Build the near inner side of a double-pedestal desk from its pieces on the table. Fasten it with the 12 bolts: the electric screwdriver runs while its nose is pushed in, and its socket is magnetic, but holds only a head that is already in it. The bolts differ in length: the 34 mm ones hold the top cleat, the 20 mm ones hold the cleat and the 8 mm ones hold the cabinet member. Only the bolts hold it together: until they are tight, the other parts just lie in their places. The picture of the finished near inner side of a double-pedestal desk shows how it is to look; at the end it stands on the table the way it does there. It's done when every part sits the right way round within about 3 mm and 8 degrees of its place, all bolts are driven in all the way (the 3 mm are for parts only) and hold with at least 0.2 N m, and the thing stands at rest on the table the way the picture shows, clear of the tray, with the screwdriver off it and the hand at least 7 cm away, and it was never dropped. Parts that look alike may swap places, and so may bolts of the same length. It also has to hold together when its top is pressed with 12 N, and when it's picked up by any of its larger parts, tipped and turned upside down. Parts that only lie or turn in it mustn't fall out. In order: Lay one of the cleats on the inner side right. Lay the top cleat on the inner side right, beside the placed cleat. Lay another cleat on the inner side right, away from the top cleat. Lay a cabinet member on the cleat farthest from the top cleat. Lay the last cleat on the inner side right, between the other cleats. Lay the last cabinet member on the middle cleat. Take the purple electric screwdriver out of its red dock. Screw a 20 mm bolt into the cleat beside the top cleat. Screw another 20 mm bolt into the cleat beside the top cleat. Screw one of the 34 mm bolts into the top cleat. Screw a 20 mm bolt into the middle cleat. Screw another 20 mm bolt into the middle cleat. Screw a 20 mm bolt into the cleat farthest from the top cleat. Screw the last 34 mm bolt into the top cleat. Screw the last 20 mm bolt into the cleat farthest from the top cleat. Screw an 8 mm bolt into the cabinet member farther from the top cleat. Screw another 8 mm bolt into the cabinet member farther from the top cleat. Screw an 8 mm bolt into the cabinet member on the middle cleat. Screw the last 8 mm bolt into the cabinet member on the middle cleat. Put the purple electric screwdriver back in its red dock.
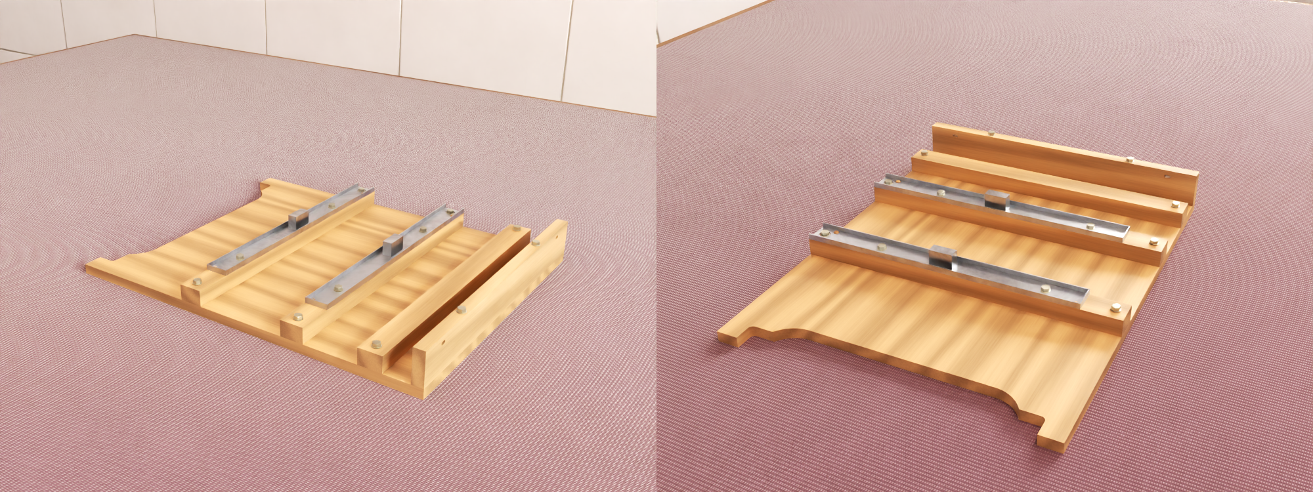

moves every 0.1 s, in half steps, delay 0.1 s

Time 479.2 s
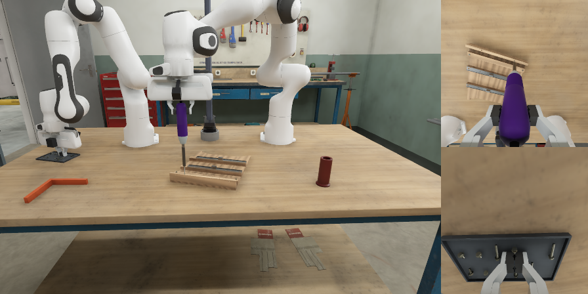C520 R326606518499600499596500471002e364456537 L472545451500600500400500497034e556457529

hold
R500500500
hold
hold
hold
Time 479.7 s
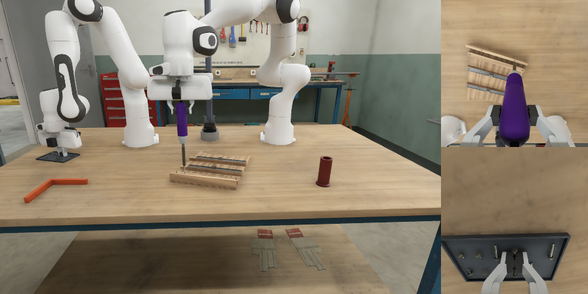C520 R327606517499600498596500471002e363456538 L472545451500600500400500497034e556457530

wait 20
R500496500 L500500500
R500488500 L500504500
R501478497 L502510499
R510470492499502498500 L502514499
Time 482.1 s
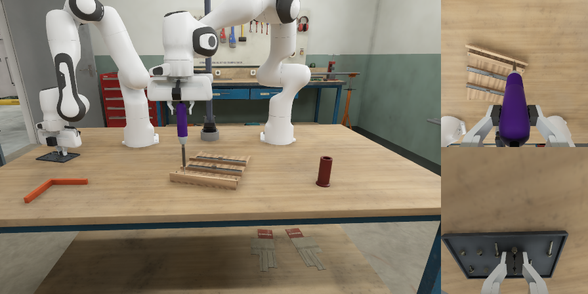C520 R327604517499600498596500471002e366454539 L472546451500600500400500497034e556457530

R524466483500508494500 L500514500
R538464470501516489500 L498514501
R555466456501522485500 L497514499
R569470447502524480500 L499514498
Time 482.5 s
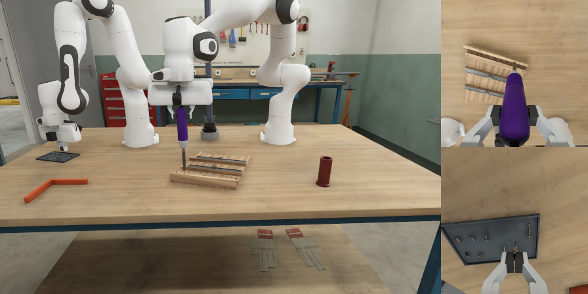C520 R332598513504600497593495463002e373450541 L472549451500600500400500497034e555458529

R576476444501526478500 L500512500
R581480445501528478500 L498510501
R583482446503528478500 L498506501
R586482448504526475500 L501510502
